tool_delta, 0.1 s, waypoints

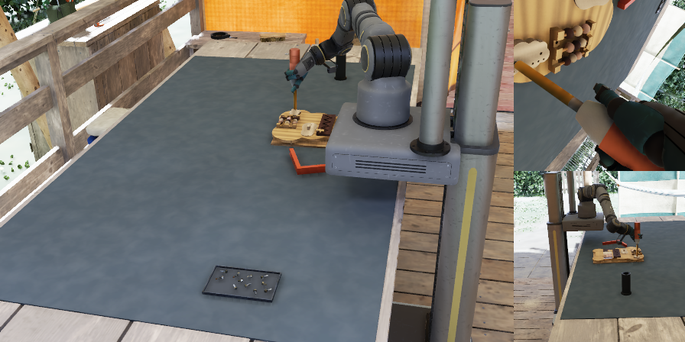R 56 689 2010, -84 38 39, -37 12 -92, 0, tips 56 80 66, 17 27 70, 4 21 58. Base. Camera 831, -2 46 89, 100 4 0

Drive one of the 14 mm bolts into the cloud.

R502501500500499501500t498500502i500500492m501504492 B500500500
